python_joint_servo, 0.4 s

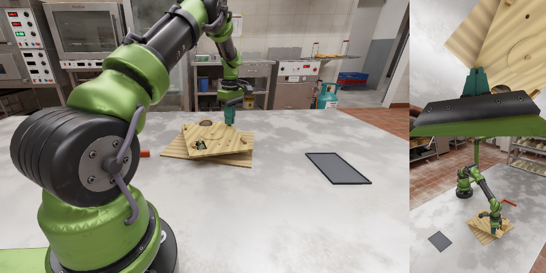R joints 31 54 13 61 -33 76 -82, 510 -237 57, 1 -1 -100, -66 75 -2, 5. Camera -174 -122 314, 90 -2 -43, -3 -100 -1
arm.servo_j([0.545, 0.940, 0.221, 1.072, -0.580, 1.334, -1.431])
arm.gripper.move(0.005)

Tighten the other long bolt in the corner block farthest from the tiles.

arm.servo_j([0.539, 0.960, 0.206, 1.092, -0.562, 1.306, -1.354])
arm.gripper.move(0.000)
